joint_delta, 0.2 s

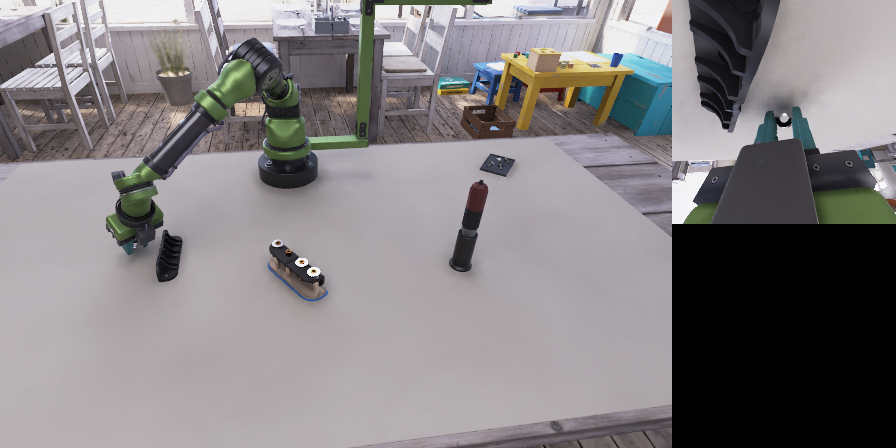R joints 7 54 -42 89 -12 61 -97, 310 -348 23, -38 -33 -86, 66 -75 0, 25. Camera 1067 -12 604, -80 11 -60, 13 99 1

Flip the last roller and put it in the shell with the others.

R564451549518549472444496
